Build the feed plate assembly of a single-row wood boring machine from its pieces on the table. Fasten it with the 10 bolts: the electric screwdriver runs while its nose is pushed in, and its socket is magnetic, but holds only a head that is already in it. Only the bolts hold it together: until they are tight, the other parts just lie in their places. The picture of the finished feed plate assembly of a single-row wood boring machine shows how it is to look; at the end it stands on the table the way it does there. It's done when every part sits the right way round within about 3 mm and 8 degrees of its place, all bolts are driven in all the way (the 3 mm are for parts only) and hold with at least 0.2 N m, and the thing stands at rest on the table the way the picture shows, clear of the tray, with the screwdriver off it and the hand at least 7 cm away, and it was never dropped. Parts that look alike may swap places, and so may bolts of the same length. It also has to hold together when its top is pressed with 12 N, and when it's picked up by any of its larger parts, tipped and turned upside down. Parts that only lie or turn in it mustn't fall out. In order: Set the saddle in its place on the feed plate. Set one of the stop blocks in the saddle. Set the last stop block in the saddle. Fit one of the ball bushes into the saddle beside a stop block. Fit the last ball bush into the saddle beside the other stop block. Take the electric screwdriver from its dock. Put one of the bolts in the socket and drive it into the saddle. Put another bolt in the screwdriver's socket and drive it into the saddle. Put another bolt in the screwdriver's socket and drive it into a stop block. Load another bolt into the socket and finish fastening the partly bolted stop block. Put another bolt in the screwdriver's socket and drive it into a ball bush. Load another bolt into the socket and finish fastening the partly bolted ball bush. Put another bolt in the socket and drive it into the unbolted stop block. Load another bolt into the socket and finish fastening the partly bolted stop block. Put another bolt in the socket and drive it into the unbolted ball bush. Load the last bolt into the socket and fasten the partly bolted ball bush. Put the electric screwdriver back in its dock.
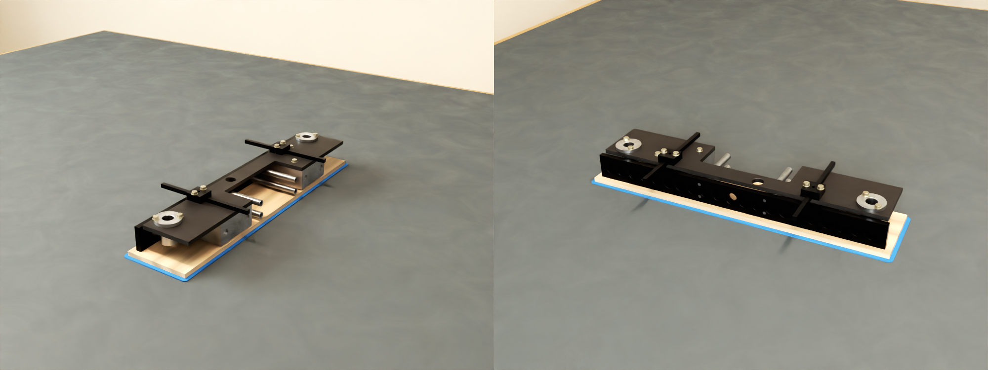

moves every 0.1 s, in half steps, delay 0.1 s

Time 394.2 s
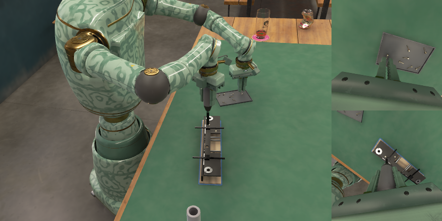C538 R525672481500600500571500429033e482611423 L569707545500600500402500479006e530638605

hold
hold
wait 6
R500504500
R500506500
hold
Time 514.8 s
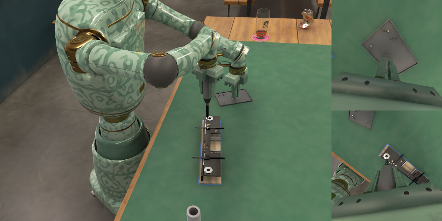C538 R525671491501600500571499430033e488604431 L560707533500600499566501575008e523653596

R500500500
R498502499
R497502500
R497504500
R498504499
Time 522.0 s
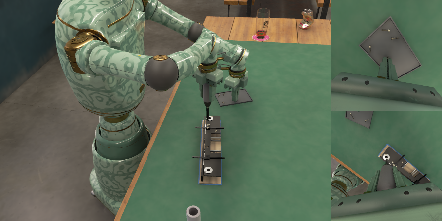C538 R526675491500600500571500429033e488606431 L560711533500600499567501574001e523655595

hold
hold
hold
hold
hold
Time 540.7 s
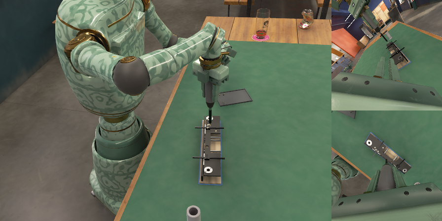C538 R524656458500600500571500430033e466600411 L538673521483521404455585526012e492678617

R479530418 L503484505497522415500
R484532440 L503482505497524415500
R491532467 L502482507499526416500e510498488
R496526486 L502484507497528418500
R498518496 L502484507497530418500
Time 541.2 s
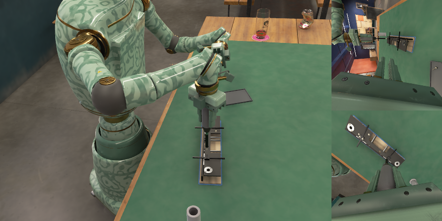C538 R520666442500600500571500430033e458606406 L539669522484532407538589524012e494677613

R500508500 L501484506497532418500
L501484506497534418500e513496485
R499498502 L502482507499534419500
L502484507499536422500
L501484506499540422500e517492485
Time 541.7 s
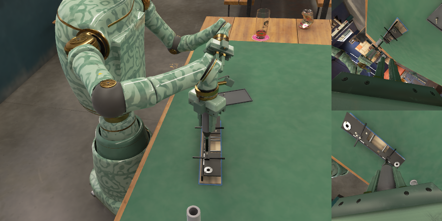C538 R520668441500600500571500429033e458607406 L540664524484543411594534500012e499676611

L501484506499540422500
L502482507498542423500
L502484507500544425500e519492487
L502484507500546425500
L502482507498548426500
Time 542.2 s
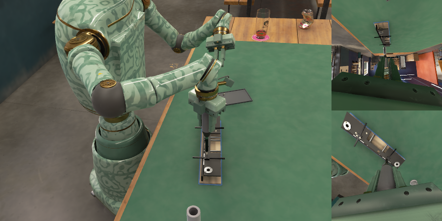C538 R520668442500600500571500430033e458607406 L540660525485553417584463461012e503673607

L502482507500550428500e518488484
L502484507500550428500
L502484504500552430500
L501484506500554433500
L502482507500556433500e520488482
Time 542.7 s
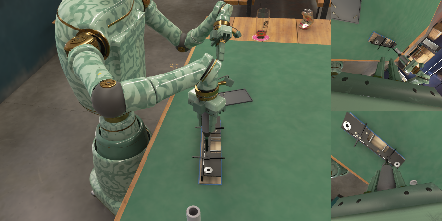C538 R520668441500600500571500429033e458607406 L541656527486563424516425435012e509669604

L502482507500558433500
L502482507499558435500
L502482507501560436500
L502482507502562437500
L502484507501562439500e523474506
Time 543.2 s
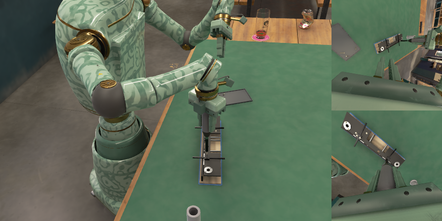C538 R520668441500600500571500429033e458607406 L542651529488572432436442450012e514665600

L502484507501564442500e525468517
L502482510503566443500e526466516
L501482508501568444500
L502484507502566447500
L502488507504550460500
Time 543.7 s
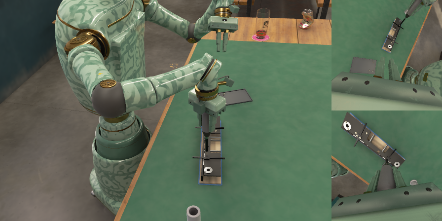C538 R520668441500600500571500429033e458607406 L543647531489579440401490505012e520657602

L502496507506524479500e516474515
L504506508512490504500
L502516510514456527500
L501522508515436538500
L502524507516428541503e500488526
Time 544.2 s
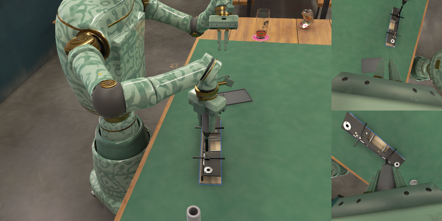C538 R520668441500600500571500430033e458607406 L544649533491585448401490500012e523651608

L502524507514424543500
L501526508514422540497
L502526510514422540500
L504524508515422538500e503484518
L502524507515422538500
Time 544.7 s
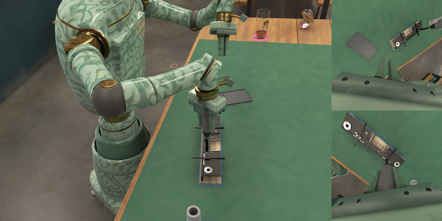C538 R520668441500600500571500429033e458607406 L545656535492589455438461432010e524647614

L502524507514422537500
L502524510515422533500
L501524508515420533500e503486513
L502522507513418531500
L502524507513418531500
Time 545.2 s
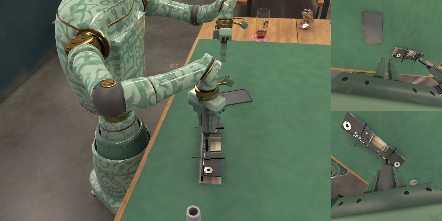C538 R520668441500600500571500429033e458607406 L546663537493592463517464408010e525642618

L504524508513418529500
L502524507514418527503
L502526507513418526500e503492503
L501524508511418524496
L501524508511416524500
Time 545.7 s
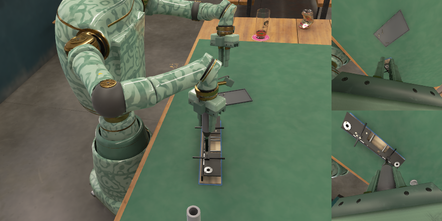C538 R520668441500600500571500429033e458607406 L547671538495595470585488448013e526639620

L502524507512416523500
L502524507514414521500
L502524507512414520500
L501524508510416519500e503496497
L501524508512414517500
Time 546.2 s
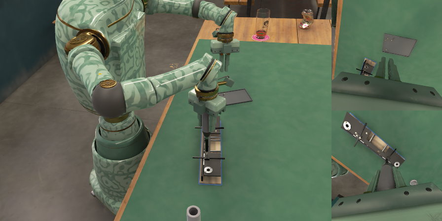C538 R520668441500600500571500429033e458607406 L548678540496597478596510527008e527635620

L502524507511414514503
L502524507510414513503
L502524507510412513503
L504524508511412512496
L504522508511412509500
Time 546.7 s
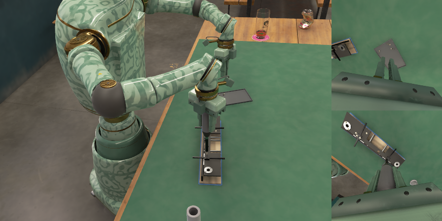C538 R520668441500600500571500429033e458607406 L549685542498599486542514590005e528633619

L501524508509412508500e502500494
L501524508508414506500
L502522507509416505500
L502514504506442502500
L499504502502478501500
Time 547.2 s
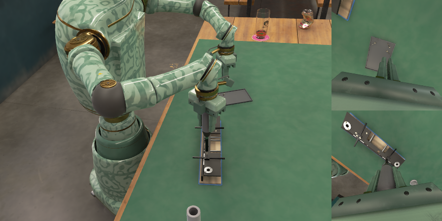C538 R520668441500600500571500429033e458607406 L550692544499600494464505593005e529632617

L499500502500496500500
hold
hold
hold
L499500502500498500500
L500508503503470500500
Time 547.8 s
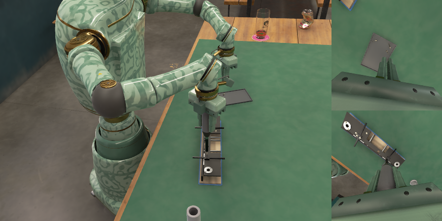C538 R520668441500600500571500429033e458607406 L550692544499600494459505591005e529632617

L501518506507436501500
L502528507507428501500
L503534505506440499500
L500540503503462500500
L497544503502482501500
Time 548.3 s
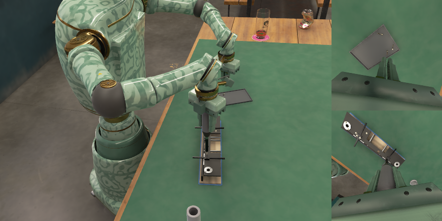C538 R520668441500600500571500429033e458607406 L550701546500600500419500558005e530633614

L499536502500494500500
L500524500
L497512500
hold
hold
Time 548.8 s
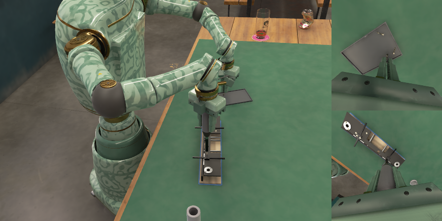C538 R520668441500600500571500429033e458607406 L550707546500600500417500556005e529637613

hold
hold
hold
hold
hold
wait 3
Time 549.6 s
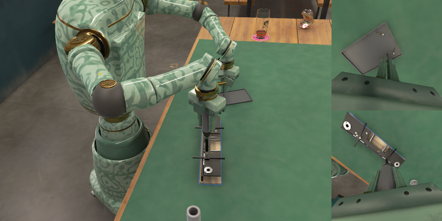C538 R520668441500600500571500429033e458607406 L550707546500600500417500556005e529637613

hold
hold
hold
hold
hold
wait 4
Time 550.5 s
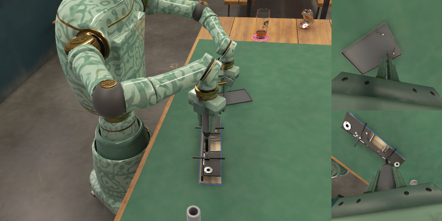C538 R520668441500600500571500429033e458607406 L550707546500600500417500556005e529637613

hold
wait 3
L500500500500498500500
L498500496500496500500
L494502492500492500500
L495504493
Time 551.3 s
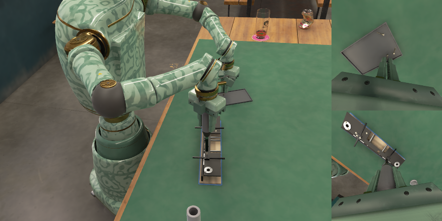C538 R520668441500600500571500429033e458607406 L550707545500600500416500554005e529637613

L497506497500498500500
L500506500
L500506500
hold
L499502502
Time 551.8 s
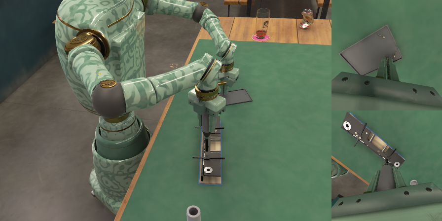C538 R520668441500600500571500429033e458607406 L550709544500600500415500552005e529638612

L499502502
L499502502
L499502502500500500497
L499504502
L500500500
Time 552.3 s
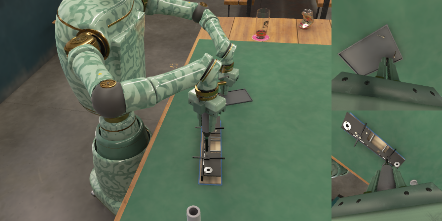C538 R520668441500600500571500429033e458607406 L550709544500600500415500552005e529638612

L499504502500500500508
hold
hold
hold
hold
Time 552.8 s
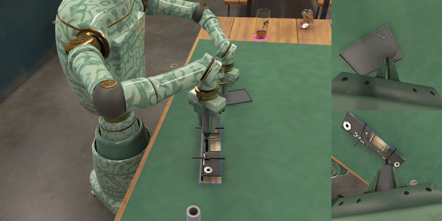C538 R520668441500600500571500429033e458607406 L550709544500600500415500552006e529638612

L499498502500500500497
hold
hold
hold
hold
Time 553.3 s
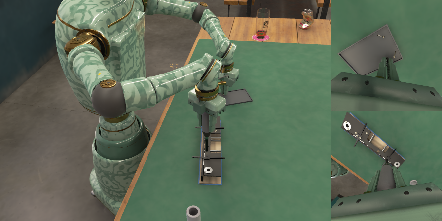C538 R520668441500600500571500429033e458607406 L550709545500600500415500552000e529638612

L500504500500500500508
hold
L499506502503500500500
L498506499
L498504496
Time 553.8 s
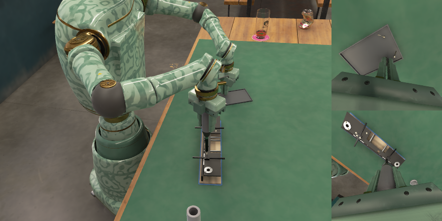C538 R520668441500600500571500429033e458607406 L550709544501600500415500552006e529638611

L498504493
L499504492
L499502492
L500500490500500500497
L499500492
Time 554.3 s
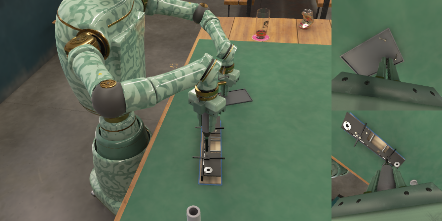C538 R520668441500600500571500430033e458607406 L550709542500600501415500552006e529638609

L499500492500500500505
L498506496499500502510
hold
L499496502
L500492500
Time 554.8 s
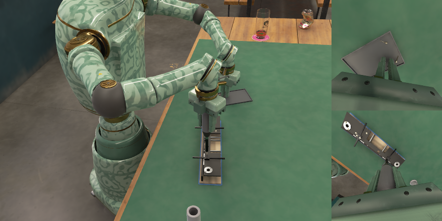C538 R520668441500600500571500429033e458607406 L550710541500600500415500552010e529638608

L500490500
L499488502
L501488506501500498503
L502490507
L502494507500500500495
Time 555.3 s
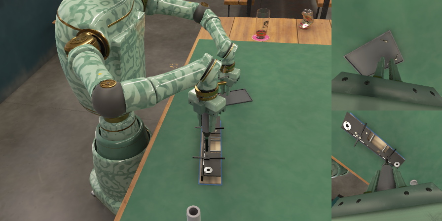C538 R520668441500600500571500429033e458607406 L551707542500600501415500552013e530637609

hold
hold
hold
hold
hold
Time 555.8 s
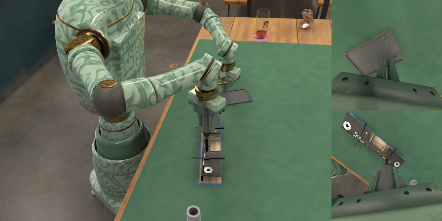C538 R520668441500600500571500429033e458607406 L551707542500600501415500552006e530637610

hold
hold
hold
hold
hold
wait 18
